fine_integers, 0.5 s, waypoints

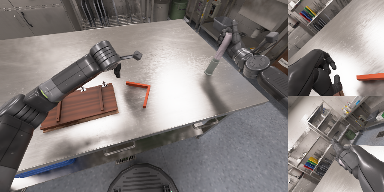R 688 -378 209, 64 77 2, 77 -64 1, 0, tips 65 95 80, 23 55 84, 5 52 83, -12 51 82, -31 61 85. L 593 88 84, 10 1 -99, -99 -13 -11, 6, tips 17 -32 107, 18 -62 108, 6 -43 74, -10 -40 66, -22 -39 60. Base. Camera 157 -7 490, 58 -4 -81, -6 -100 1
68763,-37821,20903,-16777,-7893,-17215,0,6533,9510,7983,2260,5514,8419,493,5230,8297,-1200,5077,8157,-3060,6105,8504,59323,8831,8369,-23047,20176,-1116,565,1734,-3193,10669,1831,-6200,10781,641,-4316,7376,-1028,-4012,6591,-2172,-3864,5983,0,0,0

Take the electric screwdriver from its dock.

69056,-37550,25109,-16612,-8080,-17607,0,6380,9576,7987,2260,5314,8019,493,5030,7897,-1198,4815,7806,-2978,5706,8246,59309,8853,8381,-23053,20180,-1135,593,1744,-3118,10702,1829,-6195,10774,640,-4353,7342,-1035,-4077,6507,-2153,-3861,5982,-12,7,0
